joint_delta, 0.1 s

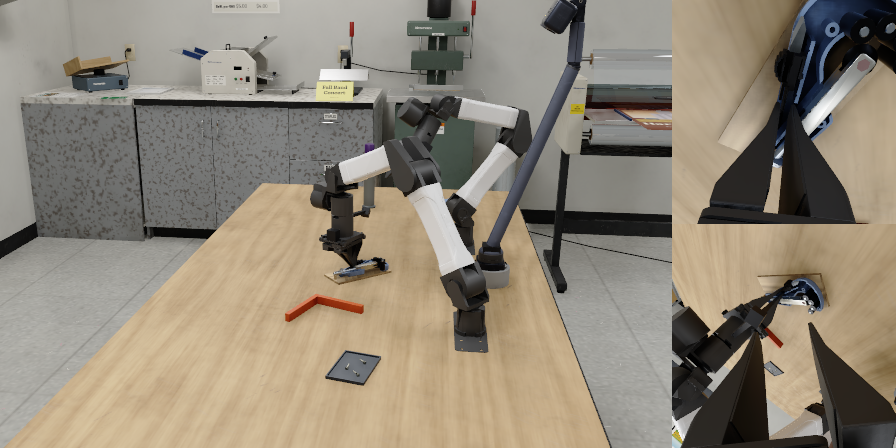R joints 21 -40 118 67 73 -96, 267 -210 216, 41 48 -78, -71 -37 -60, 37. L joints 40 34 80 66 89 101, 356 -8 34, -1 -1 -100, -87 49 1, 8. Camera 153 1757 693, 13 -95 -30, -99 -14 0

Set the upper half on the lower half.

R496501499501500504499
